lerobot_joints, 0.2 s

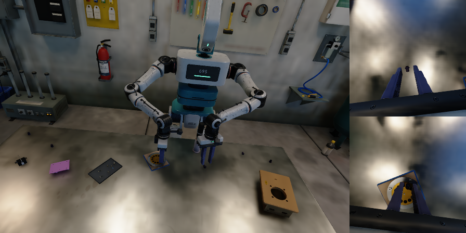R joints 68 35 -78 82 72 -86 136, 519 -205 35, 0 0 -100, 100 0 0, 24. L joints 85 12 -101 74 82 -76 83, 534 45 57, 10 3 -99, 32 -95 0, 34. Torso joints 351. Base. Camera 1304 -185 855, -83 3 -56, -3 100 9
{"right_j1.pos": 67.9, "right_j2.pos": 35.3, "right_j3.pos": -78.4, "right_j4.pos": 82.3, "right_j5.pos": 72.3, "right_j6.pos": -86.3, "right_j7.pos": 135.6, "right_grip.pos": 19, "left_j1.pos": 84.7, "left_j2.pos": 12.0, "left_j3.pos": -101.1, "left_j4.pos": 73.7, "left_j5.pos": 82.4, "left_j6.pos": -75.9, "left_j7.pos": 82.7, "left_grip.pos": 26, "t1.pos": 351.1, "forward.pos": 0.0, "left.pos": 0.0, "turn_left.pos": 0.0}

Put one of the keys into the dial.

{"right_j1.pos": 67.9, "right_j2.pos": 35.3, "right_j3.pos": -78.4, "right_j4.pos": 82.2, "right_j5.pos": 72.3, "right_j6.pos": -86.2, "right_j7.pos": 135.6, "right_grip.pos": 20, "left_j1.pos": 84.7, "left_j2.pos": 12.0, "left_j3.pos": -101.1, "left_j4.pos": 73.7, "left_j5.pos": 82.4, "left_j6.pos": -75.9, "left_j7.pos": 82.7, "left_grip.pos": 26, "t1.pos": 351.1, "forward.pos": -0.2, "left.pos": 0.0, "turn_left.pos": 0.0}
